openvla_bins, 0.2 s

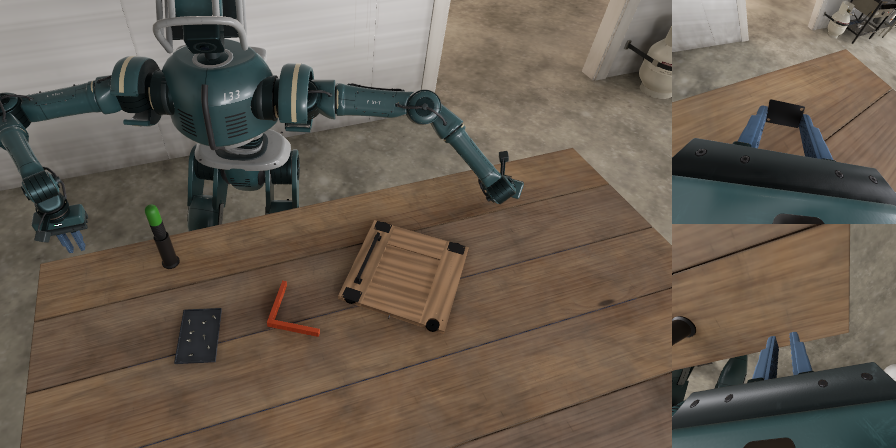R -671 57 1288, 0 68 73, -96 21 -19, 18. L 506 -129 1519, 33 -18 93, 92 29 -27, 45. Base. Camera 1847, 0 -68 -73

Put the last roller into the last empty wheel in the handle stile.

128 128 128 128 128 128 41 114 136 101 115 124 130 79 128 128 128
